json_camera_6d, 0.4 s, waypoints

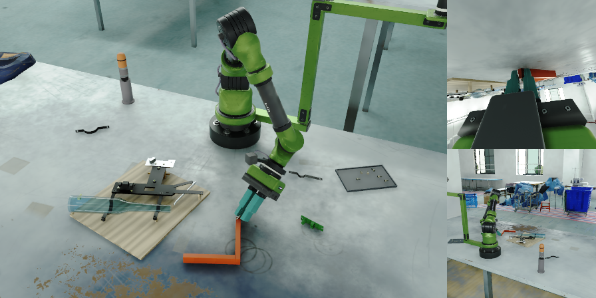R 50 166 1055, -54 84 2, 67 44 -59, 12. Camera 787, 0 -80 -60
{"arm": {"position": [0.050, 0.166, 1.055], "rotation": [0.510, 0.306, 0.804, 0.672, 0.441, -0.594], "gripper": 0.012}}

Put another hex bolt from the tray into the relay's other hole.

{"arm": {"position": [0.050, 0.168, 1.056], "rotation": [0.403, 0.448, 0.798, 0.672, 0.447, -0.590], "gripper": 0.012}}
